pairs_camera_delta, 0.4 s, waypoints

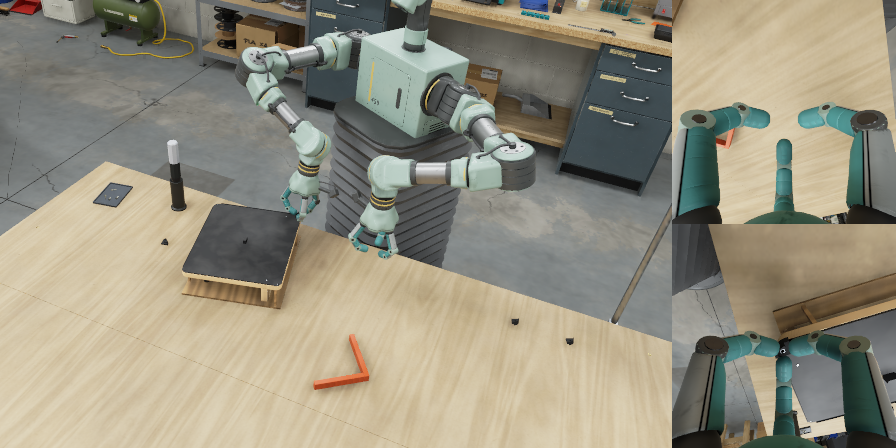R -110 -23 1775, -21 82 53, -77 19 -61, 13, tips 0 -14 132, 13 7 133, -12 7 133. L 98 68 1537, -8 79 61, 38 -55 75, 33, tips 0 25 133, 21 -12 132, -21 -12 132. Base. Camera 1162, 8 -79 -61

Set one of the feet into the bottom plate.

R: position x=-2 y=+2 z=-1 grip=-2 thumb thumb_x=+0 thumb_y=+2 thumb_z=-1 index index_x=+0 index_y=-1 index_z=-1 middle middle_x=+0 middle_y=-1 middle_z=+0 | L: position x=+0 y=+0 z=+0 thumb thumb_x=+0 thumb_y=+0 thumb_z=+0 index index_x=+0 index_y=+0 index_z=+0 middle middle_x=+0 middle_y=+0 middle_z=+0 | base forward=+0 left=+0 turn_left=+0.0
